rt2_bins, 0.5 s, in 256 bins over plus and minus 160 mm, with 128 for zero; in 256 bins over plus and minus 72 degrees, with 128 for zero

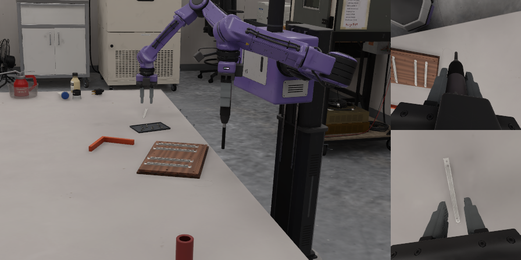R 386 -528 63, 0 1 -100, -93 37 0, 31. L 434 382 286, 0 0 -100, 49 87 1, 32. Base. Camera 1130 1771 667, -38 -88 -29, -92 39 4

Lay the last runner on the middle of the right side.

0 126 118 121 128 128 127 170 128 128 128 128 128 128 196 128 128 128
